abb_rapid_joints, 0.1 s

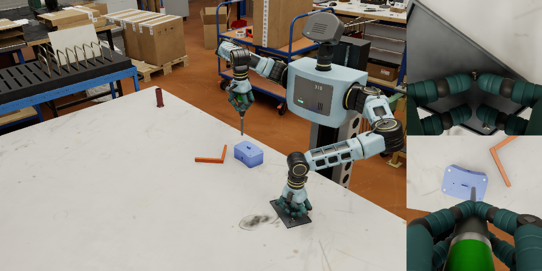R joints 126 40 -99 103 -59 99 -37, 415 -137 262, -3 0 -100, 18 -98 -1, 0, tips 20 -5 125, 19 5 126, -19 11 128, -19 -15 130. L joints 95 46 -110 88 -88 73 143, 528 249 -1, 3 1 -100, -22 98 1, 4, tips 19 11 109, 19 -10 109, -19 -10 109, -19 10 108. Torso joints 569. Base. Camera 1352 833 929, -52 -69 -51, -78 63 -6
T_ROB_R: MoveAbsJ [125.6,40.4,-98.6,103.0,-59.3,98.8,-37.3], vmax, fine, tool0;
T_ROB_R: g_MoveTo 0.0;
T_ROB_R: Set_thumb [20.0,-4.6,125.3];
T_ROB_R: Set_index [18.6,5.5,126.1];
T_ROB_R: Set_middle [-18.6,10.6,128.4];
T_ROB_R: Set_ring [-18.6,-15.4,129.7];
T_ROB_L: MoveAbsJ [94.6,46.1,-109.8,87.7,-87.6,72.8,143.4], vmax, fine, tool0;
T_ROB_L: g_MoveTo 4.5;
T_ROB_L: Set_thumb [18.6,10.5,109.0];
T_ROB_L: Set_index [18.6,-10.1,108.7];
T_ROB_L: Set_middle [-18.6,-10.0,108.6];
T_ROB_L: Set_ring [-18.6,10.0,108.5];
Set_torso [568.9];
Set_base [0.0,0.0,0.0];

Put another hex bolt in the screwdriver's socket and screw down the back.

T_ROB_R: MoveAbsJ [125.6,40.4,-98.6,102.9,-59.2,98.9,-37.3], vmax, fine, tool0;
T_ROB_R: Set_thumb [18.1,9.6,116.6];
T_ROB_R: Set_index [18.6,-21.7,106.6];
T_ROB_R: Set_middle [-18.6,-22.9,104.2];
T_ROB_R: Set_ring [-18.6,22.1,104.0];
T_ROB_L: MoveAbsJ [94.1,46.0,-110.0,87.5,-87.8,72.2,143.4], vmax, fine, tool0;
T_ROB_L: g_MoveTo 4.7;
T_ROB_L: Set_thumb [18.6,10.7,109.1];
T_ROB_L: Set_index [18.6,-10.4,108.9];
T_ROB_L: Set_middle [-18.6,-10.1,108.5];
T_ROB_L: Set_ring [-18.6,10.1,108.4];
Set_base [0.1,0.0,0.0];
